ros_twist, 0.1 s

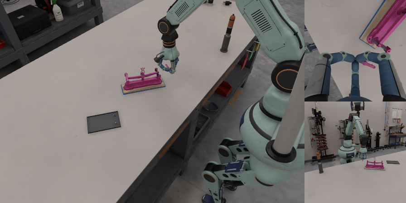R 466 -3 94, -10 0 -100, 80 -60 -8, 5, tips 0 -11 131, 9 5 131, -10 6 131. Base. Camera -11 782 836, 41 -55 -73, -80 -60 -1

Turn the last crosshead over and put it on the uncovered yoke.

twist: {linear: {x: 0.025, y: 0.025, z: 0.000}, angular: {x: 0.00, y: 0.00, z: 0.00}}
gripper: {position: 0.001}
thumb: {thumb_x: 0.000, thumb_y: 0.000, thumb_z: 0.000}
index: {index_x: 0.000, index_y: 0.000, index_z: 0.000}
middle: {middle_x: 0.000, middle_y: 0.000, middle_z: 0.000}
cmd_vel: {linear: {x: 0.000, y: 0.000}, angular: {z: 0.00}}
